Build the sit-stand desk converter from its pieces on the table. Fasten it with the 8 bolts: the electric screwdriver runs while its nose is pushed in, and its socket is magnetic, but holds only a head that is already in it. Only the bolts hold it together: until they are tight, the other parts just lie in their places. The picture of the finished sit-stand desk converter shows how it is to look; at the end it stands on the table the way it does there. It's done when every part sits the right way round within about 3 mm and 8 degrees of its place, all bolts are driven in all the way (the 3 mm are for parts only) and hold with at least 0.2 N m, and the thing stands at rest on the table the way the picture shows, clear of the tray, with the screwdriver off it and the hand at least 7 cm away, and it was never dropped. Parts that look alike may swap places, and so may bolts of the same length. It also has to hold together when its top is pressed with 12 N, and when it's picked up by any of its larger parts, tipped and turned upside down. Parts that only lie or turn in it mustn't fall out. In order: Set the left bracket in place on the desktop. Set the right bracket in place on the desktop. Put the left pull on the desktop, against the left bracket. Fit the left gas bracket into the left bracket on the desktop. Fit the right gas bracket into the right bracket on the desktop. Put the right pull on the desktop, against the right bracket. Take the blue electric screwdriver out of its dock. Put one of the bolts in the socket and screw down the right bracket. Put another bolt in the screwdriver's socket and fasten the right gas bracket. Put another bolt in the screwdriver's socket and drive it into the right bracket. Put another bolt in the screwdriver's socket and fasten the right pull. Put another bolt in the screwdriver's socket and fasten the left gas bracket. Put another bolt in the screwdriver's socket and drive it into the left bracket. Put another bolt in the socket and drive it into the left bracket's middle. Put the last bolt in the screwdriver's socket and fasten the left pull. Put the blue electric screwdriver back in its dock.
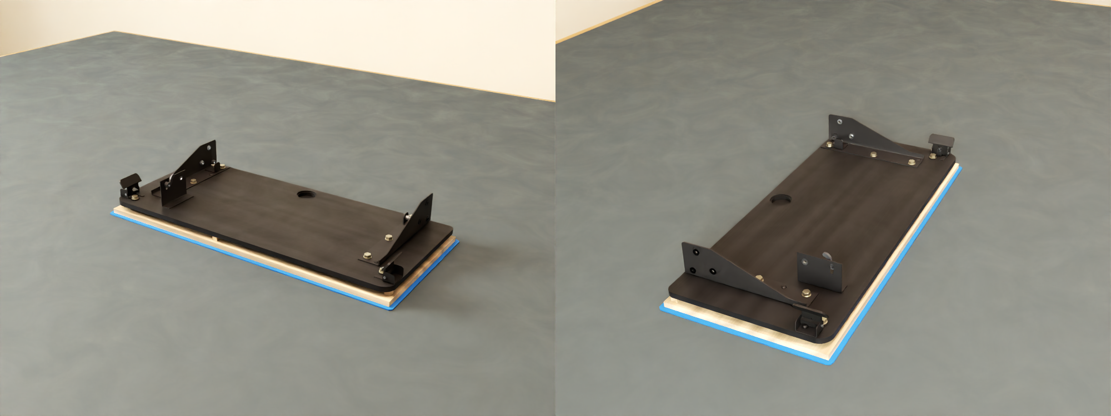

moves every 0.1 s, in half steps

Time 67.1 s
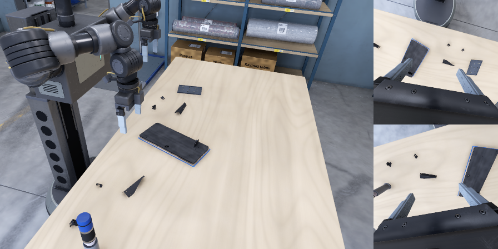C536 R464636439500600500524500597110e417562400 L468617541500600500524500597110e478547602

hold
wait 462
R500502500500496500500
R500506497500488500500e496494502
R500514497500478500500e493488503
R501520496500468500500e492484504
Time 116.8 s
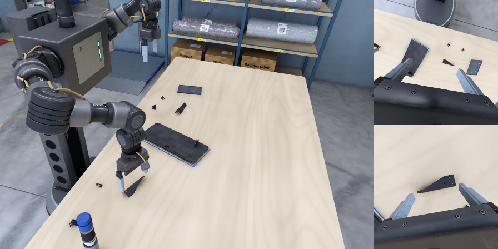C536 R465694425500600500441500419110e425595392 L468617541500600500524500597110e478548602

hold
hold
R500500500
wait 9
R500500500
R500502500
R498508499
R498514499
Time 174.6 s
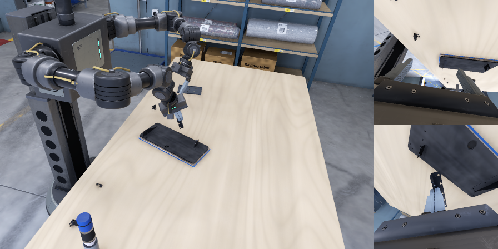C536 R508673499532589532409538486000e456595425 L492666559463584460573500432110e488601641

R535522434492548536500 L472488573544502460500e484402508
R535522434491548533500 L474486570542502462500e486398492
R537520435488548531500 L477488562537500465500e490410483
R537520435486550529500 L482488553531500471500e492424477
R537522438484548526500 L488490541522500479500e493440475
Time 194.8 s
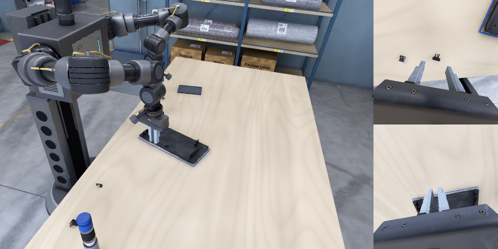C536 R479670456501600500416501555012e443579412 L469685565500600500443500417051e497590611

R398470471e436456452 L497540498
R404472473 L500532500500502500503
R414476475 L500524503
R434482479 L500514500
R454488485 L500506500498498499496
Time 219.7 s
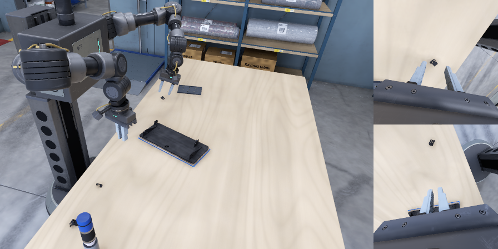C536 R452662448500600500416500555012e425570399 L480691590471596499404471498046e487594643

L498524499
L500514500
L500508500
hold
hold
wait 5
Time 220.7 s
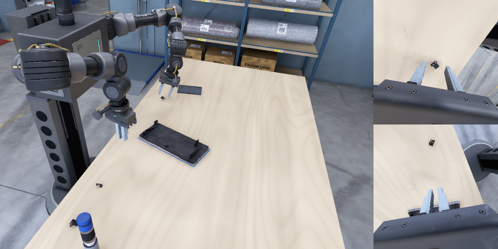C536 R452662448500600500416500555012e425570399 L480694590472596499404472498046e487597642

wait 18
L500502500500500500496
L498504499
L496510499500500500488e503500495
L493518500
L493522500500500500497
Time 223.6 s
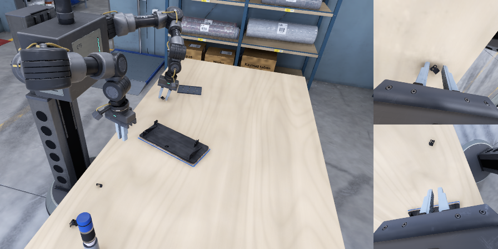C536 R452662448500600500416500555012e425570399 L478700590472596499404472498031e488600641

hold
hold
hold
hold
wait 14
R504500505501498498500 L500498500
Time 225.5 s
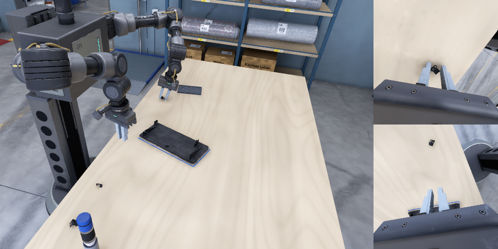C536 R452662448500600500416500555012e425570399 L478700590471596499404471498024e488600641

R513500512505496494500 L500494500
R530502524508490486500 L500486500
R545504537512482477500 L500478500
R561506552515474469500 L499470502
R578506566519468460500 L497462500
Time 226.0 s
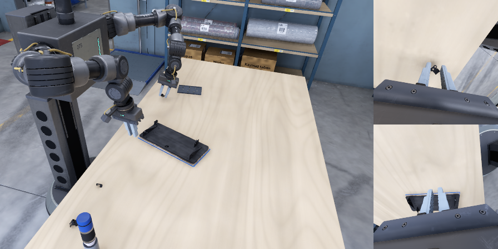C536 R463663458518598511410512542012e427574398 L478695590471596499404471498024e487597642

R586506576519466452500 L500456497500498500500
R585504581520466448504e513558492 L502456494500494503500
R576504586518466444500 L506460482498486506500
R564504593515466442503 L507466466496474509500
R544502600511466437500 L510472448491458516500e498494499
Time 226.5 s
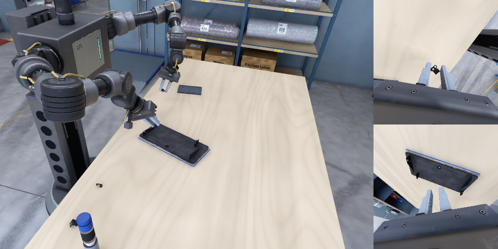C536 R481664477549581533413544521016e432589397 L479686586468595495406468489024e486592643

R525500606511468434500 L515478432489446522500
R508498599507476439500 L517484428490444525500
R499498580506484447500e486654502 L516488433491448526500
R494498570504486456500 L515490442493454524500
R498500565503488458503 L516490437495452528500
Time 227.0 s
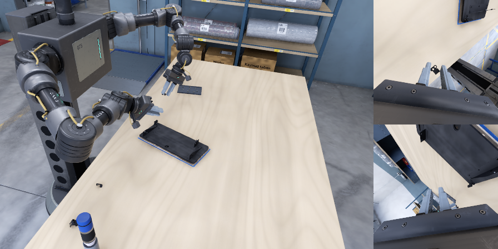C536 R484665502573547550443581508015e432624399 L484681568457584468432446451024e487596642

R503500568503488458500 L519486425494446535500
R514504562502492462500 L521484412495440545500
R524504552501496471500 L523482410494440550500
R530508541500500483500 L524482411495442555500
R528508530501500491500 L523482413497444559500
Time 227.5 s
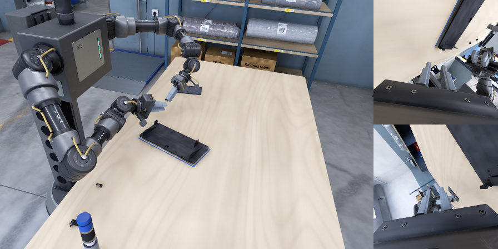C536 R488666516579528554463593506018e422661412 L489677546448562441491427432024e489609639

R523506519 L524480411497448562500
R516506512 L525480414497454562500
R510504507 L523482420498460560500
L518486434499468553500
L513488451498478540500
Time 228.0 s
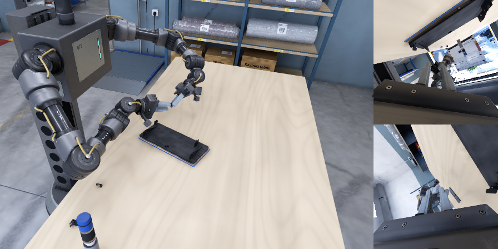C536 R491667518579527555464593506018e424663415 L495672527448533422550438440024e490627632

L509490467499486526500
L504494481498492516500
L503498492500496507500
L501500498
hold
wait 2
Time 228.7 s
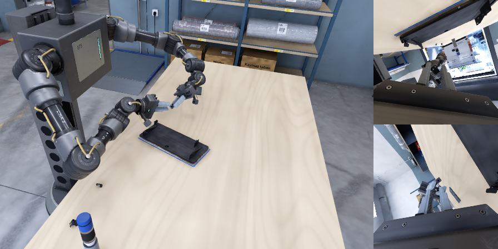C536 R491667518579527555464593506018e424663415 L496671523449528419560443443024e489632630

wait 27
R502500501
R505500503
R511502508
R516504512
R516506512
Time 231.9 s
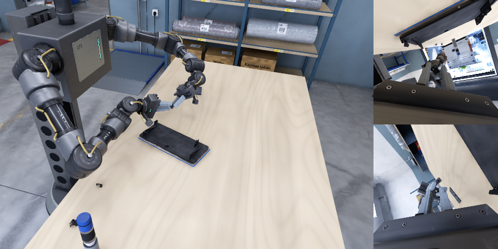C536 R493667520579527555464593506018e426663417 L496671523449528419559443443024e489632630

R513506509
R508504506
R505502503
hold
hold
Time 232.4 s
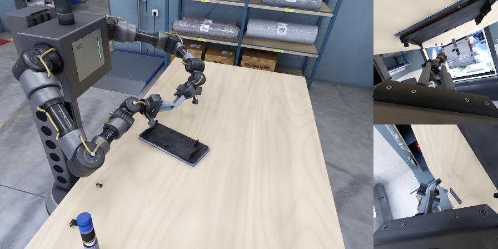C536 R496669522579527555464593507018e427663419 L496671523449528419559443443024e489632630

R500500500500500500482
hold
hold
hold
hold
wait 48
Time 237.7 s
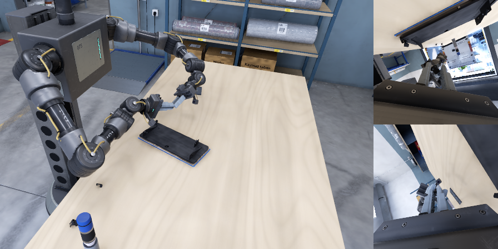C536 R496669522579527555464593506008e427663419 L496671523449528419559443443024e489632630

L500500500500500500514
L500500500500500500507
hold
hold
L500498500
L502498504
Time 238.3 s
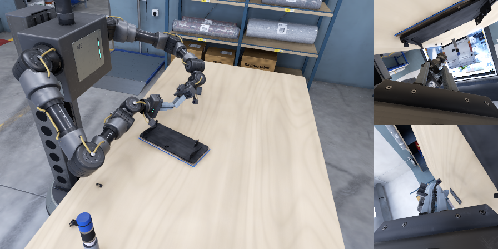C536 R496669522579527555464593507008e427663419 L496671523449528419559443443031e489632630

R498498499 L507496510
R497498498 L512494518
R492498494 L515490528
R487496491499500502500 L516488536504498498500
R482496487495498504500 L515488545510498497500
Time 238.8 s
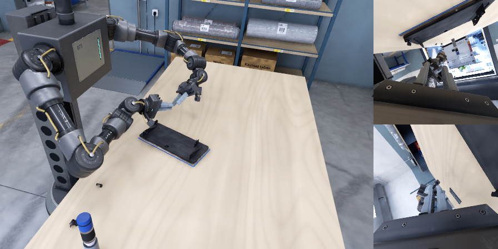C536 R494668520579528555463593506008e426663417 L499669529449529419559443443031e489629633

R477500484487496508500 L507488549519498494500
R474506481479494512500 L498490555530496492500e495442538
R470512481470492518500e574376472 L487492559540494489500
R471518479463490525500 L480494562547492487500
R475524473457488528500 L479494564550490485500
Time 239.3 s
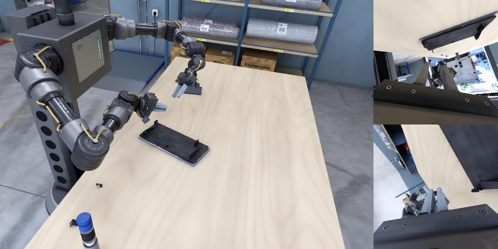C536 R487670516572547552453587486008e439641411 L498667543456554428559457432031e487616643

R479524468455488532500 L479492564552490483500e492428521
R476526465451486534500 L477492567554488482500
R471526465450484535500 L474492567553486481500
R470524463450480538500 L473492572554486480500
R468522465452478539500 L475490573555484478500
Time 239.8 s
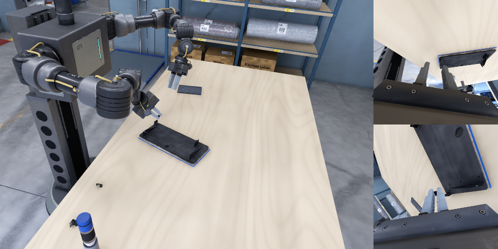C536 R480676508547581534438558448008e456601425 L491665561475587457563481424031e484600647

R469520468456476540500 L477488570554484477500e504422478
R469520468459476540500 L478488565549484476500e503408468
R468520469464476540500 L479488556542486479500e501412464
R470520473469478537500 L482488549534488483500e500428463
R476528478475482531500 L487492535525492489500e501448468
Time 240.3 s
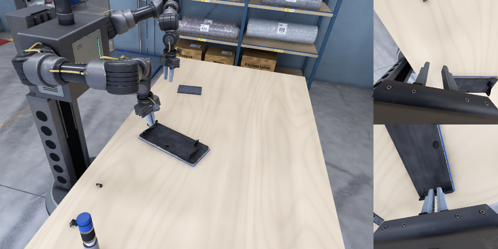C536 R473682500511599509439514422008e461591438 L486663577497600493571498430031e484580641

R484530484481486523500 L493494520515496493500
R490540490490490515500 L496498509508498496500e499480487
R495542497495496506500
R498538499
R500530500500500500500
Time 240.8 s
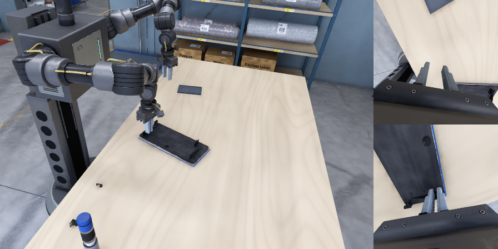C536 R470691497499600500444500417008e463596443 L485662580500600500573500431031e484575637

R500522500 L500500500
R500514500e502504504
hold
R500502500
hold
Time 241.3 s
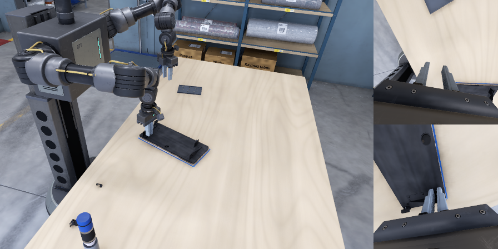C536 R470694497499600500444500417008e464598444 L485662580500600500573500431031e485575637

hold
hold
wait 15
R497500500
hold
R496502502
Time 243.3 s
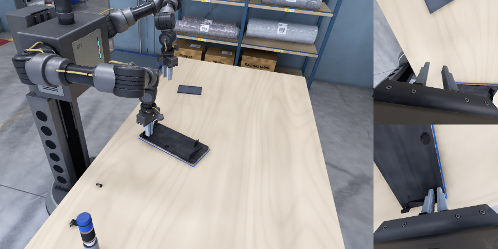C536 R470694497499600500444500417008e464598444 L485662580500600500573500431031e485575637

R496504502
R496506502
R497506500
R498506499
R500506500
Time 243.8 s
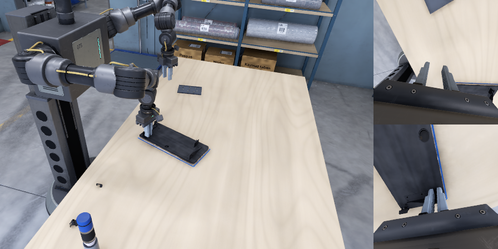C536 R469696498499600500444500417008e464600444 L485662580500600500573500431031e485575637

R500504500
R499504502
hold
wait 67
R500502500
R500500500500500500514
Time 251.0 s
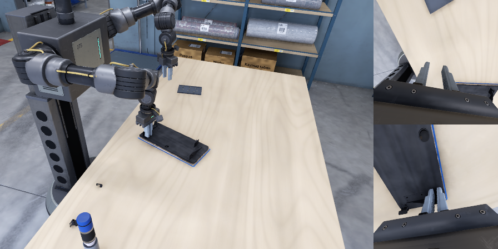C536 R469696498499600500444500417008e464600444 L485662580500600500573500431031e485575637

R500498500500500500507
hold
hold
R500496500
R500490500
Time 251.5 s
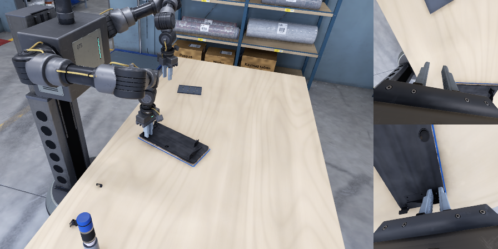C536 R469696498499600500444500417015e464600444 L485662580500600500573500431031e485575637

R500482500
R500476500
R499470502
R499464502
R500460500
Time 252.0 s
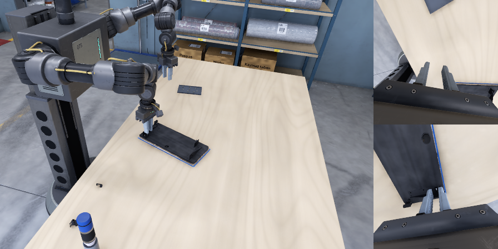C536 R469690498499600500444500417015e464595444 L485662580500600500573500431031e485575637

R498456499
R500456500e492454501
R501458498e491442506
R500462500
R500470500
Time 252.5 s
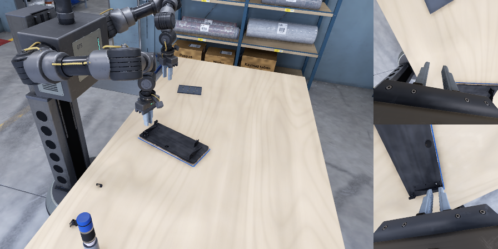C536 R470678498500600500444500417015e462583444 L485662580500600500573500431031e485575637

R498482499
R501490498
R500494500
R500498500
hold
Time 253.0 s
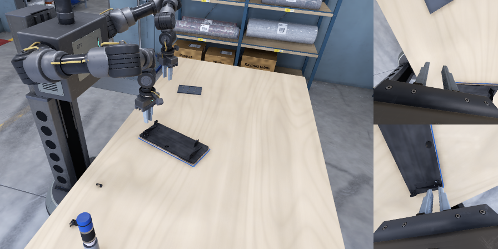C536 R470676498499600500444500417015e461581443 L485662580500600500573500431031e485575637

hold
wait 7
R498500499 L501500498 B500500496
R496500492500502500500 L504500491500502500500 B500500487
R491500481500506500500e491494486 L506500477500506500500 B500500476
R488500472500508500500 L508498464500508500500 B500500466
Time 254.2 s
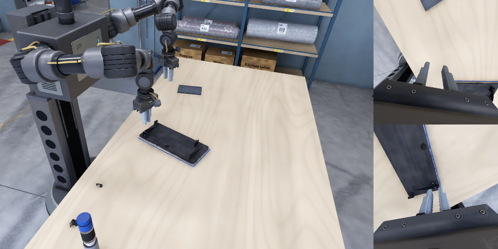C536 R467676493499600500440499420015e457581439 L487662574500600500569500428031e489575632

R485500467500508500500 L509498460500508500500 B500500457
R483498468500508500500 L508498461500508500500 B500500448
R483500473500508500500 L506500465500510500500 B500500441
R481500474500508500500 L505500466500510500500 B500500433
R482500477500508500500 L501500468500508500500 B500500428
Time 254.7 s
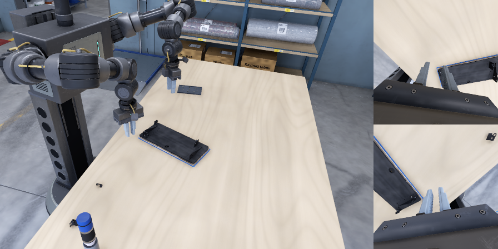C536 R452676469499600500421499438015e432580418 L493662542500600500547500412031e506575598

R482500480500508500500 L498500472500506500500 B500500422
R483500486500506500500 L498498476500504500500 B500500419
R485500490500504500500 L497498480500504500500 B500500417
R489500495 L497500488 B500500415
R494500495500502500500 L496500492498502499500 B500500416
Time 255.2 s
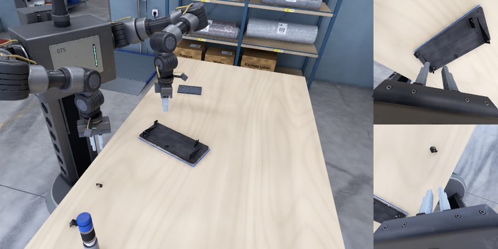C536 R424676446499600500405500468015e391581403 L487662501499600500515500401031e516575551

B500500417
R500498503 L500498503 B500500421
R506498505500498500500 L504500508500498500500 B500500424
R511498505500496500500 L506500512 B500500430
R515500506500496500500 L510500517500496500500 B500500437
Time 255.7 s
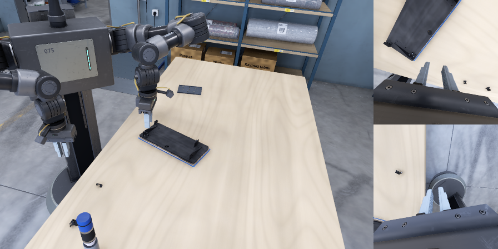C536 R397676435500600501400500495015e353581403 L472662471500600500487500401031e515575511

R520500507500494500500 L514500522500494500500 B500500444
R525500506500494500500 L517500524500492500500 B500500452
R528500505500492500500 L519500526500492500500 B500500462
R531500505500492500500 L522500528500492500500e517494527 B500500472
R534500507500490500500 L525500530500492500500 B500500482
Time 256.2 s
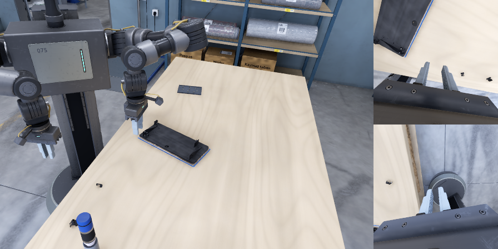C536 R387676433500600501400500505015e337581409 L465662461500600500478500403031e513575494

R537498507500490500500 L527500531500492500500
R534500507500492500500 L525500530500490500500 B509500498
R528498505500494500500 L521500525500492500500 B523500500
R518502498500494500500 L513502512 B537500500
R511506491 L508506499503498500500 B542500501
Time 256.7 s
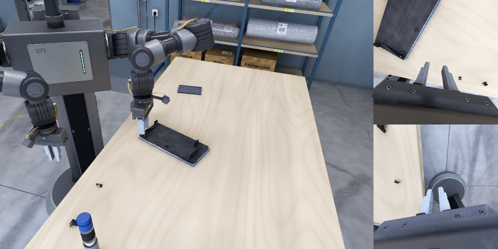C536 R395675427500600500400500500015e345581403 L472661459500600499482499402031e520575491

B536500501
R500498503 L499498504 B521500501
R500494510 L498494513 B506500505
R504492518497498500500 L501492526497498500500 B500500514
R517494517497494500500e523494509 L511494533497494500500 B499500528
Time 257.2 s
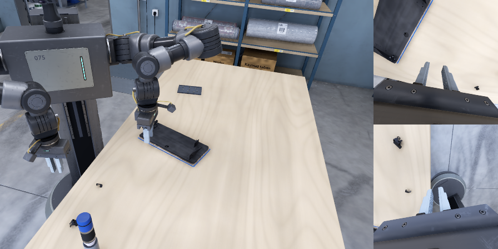C536 R401676418499600501400499497015e352581394 L477662452500600500485500401031e525575486

R536500508500490500500 L524500535500490500500 B499500542
R546506504502488501500 L532508535502488501500 B500500554
R543502512500488500500 L528504537500488500500 B501500563
R533498519498490499500 L518498543498490499500 B500500571
R525496520498492499500 L510496541500492500500 B499500576
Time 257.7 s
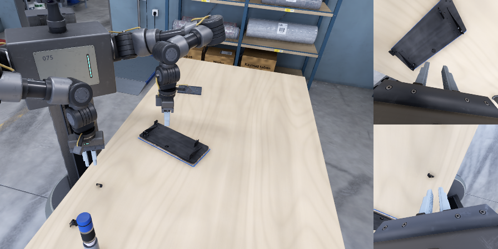C536 R430676429499600501405499469015e385581396 L493662483500600500514500401031e532577527

R521498515500494500500 L505498531500492500500 B500500579
R516500509500496500500 L504500518 B500500579
B500500577
R498500499 L500500500 B500500573
R489498495500502500500 L497498490500502500500 B500500563
